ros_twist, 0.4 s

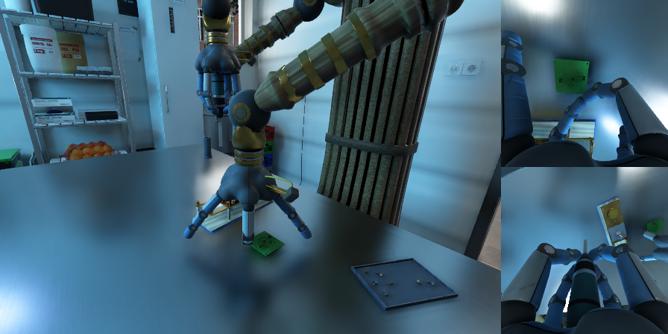R 579 -137 287, -1 -2 -100, 86 51 -2, 26, tips 0 -22 176, 23 0 175, 1 24 176, -23 0 176. L 676 152 25, 0 -1 -100, 58 81 -1, 0, tips 0 10 162, 136 0 166, 0 -9 162, -134 0 167. Base. Camera 945 519 345, -57 -76 -32, -80 60 1

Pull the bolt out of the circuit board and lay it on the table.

right_twist: {linear: {x: 0.000, y: 0.000, z: 0.000}, angular: {x: 0.00, y: 0.00, z: 0.00}}
right_gripper: {position: 0.011}
right_thumb: {thumb_x: 0.000, thumb_y: 0.000, thumb_z: 0.000}
right_index: {index_x: 0.000, index_y: 0.000, index_z: 0.000}
right_middle: {middle_x: 0.000, middle_y: 0.000, middle_z: 0.000}
right_ring: {ring_x: 0.000, ring_y: 0.000, ring_z: 0.000}
left_twist: {linear: {x: 0.001, y: 0.000, z: 0.003}, angular: {x: 0.00, y: 0.00, z: 0.00}}
left_gripper: {position: 0.000}
left_thumb: {thumb_x: 0.000, thumb_y: 0.000, thumb_z: 0.000}
left_index: {index_x: 0.000, index_y: 0.000, index_z: 0.000}
left_middle: {middle_x: 0.000, middle_y: 0.000, middle_z: 0.000}
left_ring: {ring_x: 0.000, ring_y: 0.000, ring_z: 0.000}
cmd_vel: {linear: {x: 0.000, y: 0.000}, angular: {z: 0.000}}
